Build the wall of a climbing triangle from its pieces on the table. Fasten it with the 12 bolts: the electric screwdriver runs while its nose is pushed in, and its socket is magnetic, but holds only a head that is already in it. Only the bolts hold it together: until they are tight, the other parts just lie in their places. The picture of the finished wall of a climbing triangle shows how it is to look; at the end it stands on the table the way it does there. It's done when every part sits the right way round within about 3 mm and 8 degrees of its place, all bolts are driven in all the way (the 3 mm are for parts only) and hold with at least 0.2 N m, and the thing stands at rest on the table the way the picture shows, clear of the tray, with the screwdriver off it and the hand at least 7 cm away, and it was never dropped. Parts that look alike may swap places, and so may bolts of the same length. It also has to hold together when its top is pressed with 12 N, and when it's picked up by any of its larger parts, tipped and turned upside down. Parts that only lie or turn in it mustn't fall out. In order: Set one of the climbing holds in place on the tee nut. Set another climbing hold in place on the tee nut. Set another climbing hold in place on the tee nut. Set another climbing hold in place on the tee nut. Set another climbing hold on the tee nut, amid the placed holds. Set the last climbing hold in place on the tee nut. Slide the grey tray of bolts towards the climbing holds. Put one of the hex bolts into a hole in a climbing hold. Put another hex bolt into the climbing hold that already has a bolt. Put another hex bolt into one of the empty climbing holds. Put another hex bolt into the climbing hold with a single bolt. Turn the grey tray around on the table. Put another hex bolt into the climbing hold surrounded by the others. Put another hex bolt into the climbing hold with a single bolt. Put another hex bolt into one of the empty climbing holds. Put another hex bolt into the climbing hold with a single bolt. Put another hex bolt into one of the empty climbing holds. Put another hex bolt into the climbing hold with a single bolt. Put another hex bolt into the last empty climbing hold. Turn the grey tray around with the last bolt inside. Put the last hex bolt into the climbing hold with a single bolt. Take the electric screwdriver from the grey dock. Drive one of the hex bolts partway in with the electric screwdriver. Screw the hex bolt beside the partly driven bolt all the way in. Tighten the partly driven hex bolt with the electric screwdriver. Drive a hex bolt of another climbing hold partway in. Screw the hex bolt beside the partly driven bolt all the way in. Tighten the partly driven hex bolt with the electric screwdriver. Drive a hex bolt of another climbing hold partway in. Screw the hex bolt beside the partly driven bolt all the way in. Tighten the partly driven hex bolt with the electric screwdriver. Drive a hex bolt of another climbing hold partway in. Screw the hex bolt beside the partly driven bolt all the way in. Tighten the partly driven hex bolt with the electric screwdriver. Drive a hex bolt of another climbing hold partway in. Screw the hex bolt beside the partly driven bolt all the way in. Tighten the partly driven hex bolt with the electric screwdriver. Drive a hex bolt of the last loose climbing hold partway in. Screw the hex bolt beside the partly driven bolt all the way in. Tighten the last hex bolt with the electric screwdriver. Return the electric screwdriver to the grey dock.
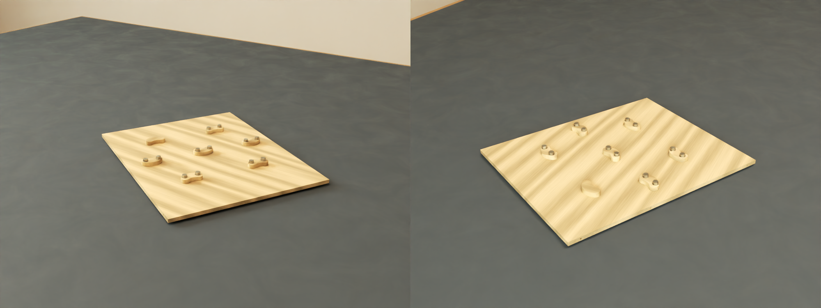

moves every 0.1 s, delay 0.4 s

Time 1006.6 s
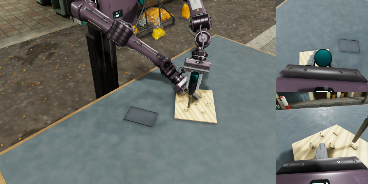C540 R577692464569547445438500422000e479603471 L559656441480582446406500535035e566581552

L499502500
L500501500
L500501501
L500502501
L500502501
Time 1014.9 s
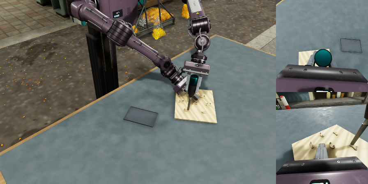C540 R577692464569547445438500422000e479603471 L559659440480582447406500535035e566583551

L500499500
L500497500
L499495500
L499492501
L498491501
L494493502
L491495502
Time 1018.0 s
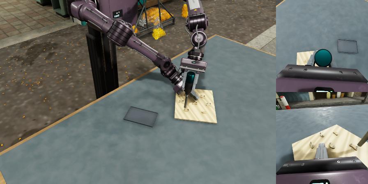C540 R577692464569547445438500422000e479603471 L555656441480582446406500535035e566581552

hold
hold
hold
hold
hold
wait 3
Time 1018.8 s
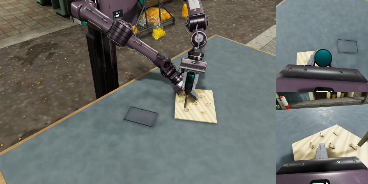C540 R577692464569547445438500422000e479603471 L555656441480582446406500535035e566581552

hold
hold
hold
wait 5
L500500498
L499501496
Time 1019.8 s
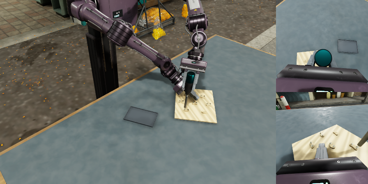C540 R577692464569547445438500422000e479603471 L555656441480582446406500535035e566581552

L499502494
L500501494
L500502497
L500505499
L500505500
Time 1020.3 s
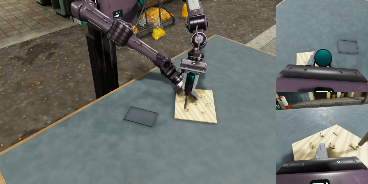C540 R577692464569547445438500422000e479603471 L554657439480582447406500535035e565581551

L500502500
L500500501
L500499503
L500499503
L500499502
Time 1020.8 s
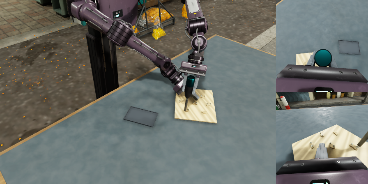C540 R577692464569547445438500422000e478603471 L555659438480582446406500535035e564583549

hold
L499499501
L499497501
L499495500
L499494501
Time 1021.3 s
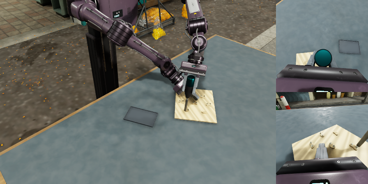C540 R577692464569547445438500422000e478603471 L555659439480582446406500535035e565583550

L500494503
L501494505
L501495506
L500497505
hold
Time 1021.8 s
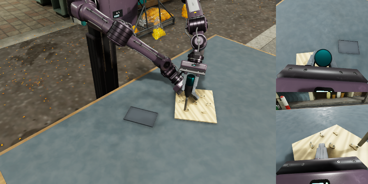C540 R577692464569547445438500422000e479603471 L554657439480582446406500535035e565582551

hold
hold
hold
hold
hold
hold
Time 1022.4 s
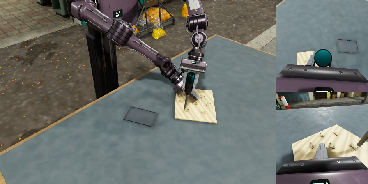C540 R577692464569547445438500422000e479603471 L555656441480582446406500535035e566581552

hold
hold
hold
hold
hold
hold
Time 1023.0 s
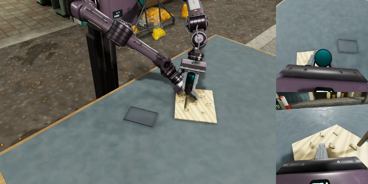C540 R577692464569547445438500422000e479603471 L555656441480582446406500535035e566581552

hold
hold
hold
hold
hold
hold
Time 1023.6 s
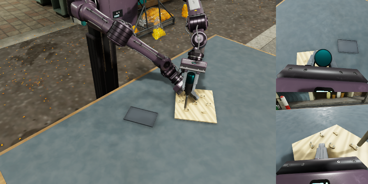C540 R577692464569547445438500422000e479603471 L555656441480582446406500535035e566581552

hold
hold
hold
hold
hold
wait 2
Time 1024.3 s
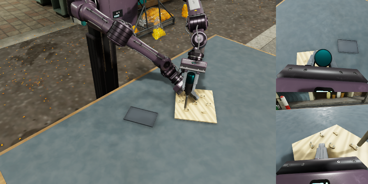C540 R577692464569547445438500422000e479603471 L555656441480582446406500535035e566581552

hold
hold
hold
hold
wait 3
L499500500
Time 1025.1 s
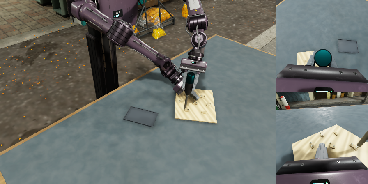C540 R577692464569547445438500422000e479603471 L555656441480582446406500535035e566581552

L499502500
hold
L500501501
L500501501
L500502501
L500501500
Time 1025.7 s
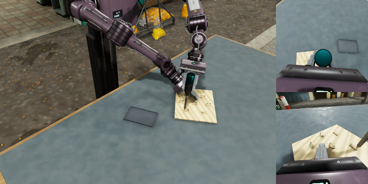C540 R577692464569547445438500422000e479603471 L554657441480582447406500535035e566581552

L499501500
L499502501
hold
hold
hold
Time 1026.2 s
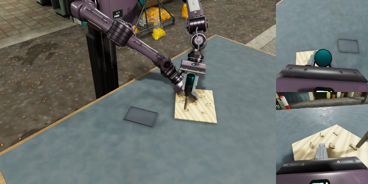C540 R577692464569547445438500422000e478603471 L555658441480582447406500535035e566582552

hold
hold
hold
hold
hold
hold
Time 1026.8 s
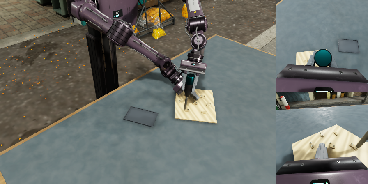C540 R577692464569547445438500422000e479603471 L555658441480582446406500535035e566582552

hold
hold
hold
hold
hold
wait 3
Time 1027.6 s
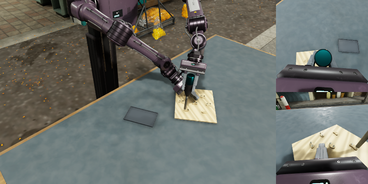C540 R577692464569547445438500422000e479603471 L555658441480582446406500535035e566582552

hold
hold
hold
hold
hold
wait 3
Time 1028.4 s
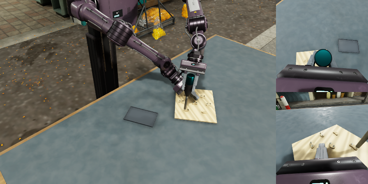C540 R577692464569547445438500422000e479603471 L555658441480582446406500535035e566582552

hold
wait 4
L499503500
L500505500
L500507501
L500507501
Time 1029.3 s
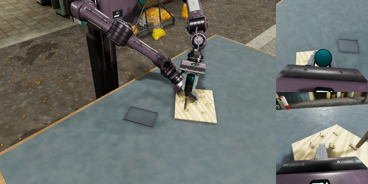C540 R577692464569547445438500422000e479603471 L555658441480582446406500535035e566582552

L500507500
L500506500
hold
hold
hold
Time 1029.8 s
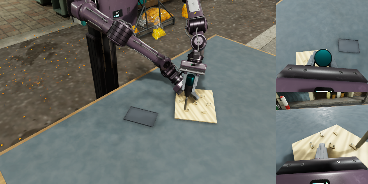C540 R577692464569547445438500422000e479603471 L555659441480582446406500535035e566583552

hold
hold
hold
hold
hold
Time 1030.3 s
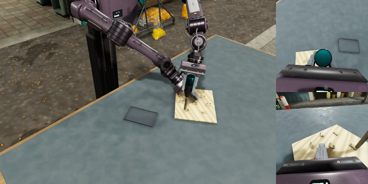C540 R577692464569547445438500422000e479603472 L555660441480582447406500535035e566583551

L500505501
hold
hold
hold
L500505500
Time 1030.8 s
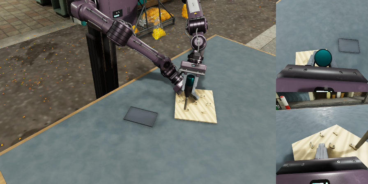C540 R577692464569547445438500422000e479603472 L555660441480582447406500535035e566583551

hold
hold
hold
L500505501
hold
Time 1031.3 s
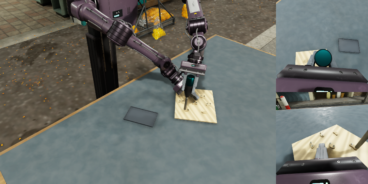C540 R577692464569547445438500422000e479603472 L555660441480582446406500535035e566583552

hold
hold
L499505501
hold
L500506501
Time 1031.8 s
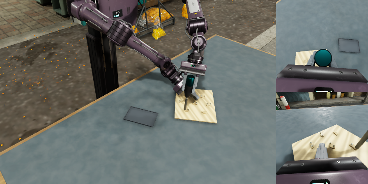C540 R577692464569547445438500422000e479603472 L555660441480582446406500535035e566583552

hold
hold
hold
hold
hold
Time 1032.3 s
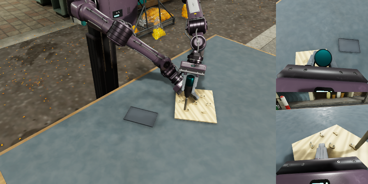C540 R577692464569547445438500422000e479603472 L555660441480582446406500535035e566583552

hold
hold
L500504500
hold
hold
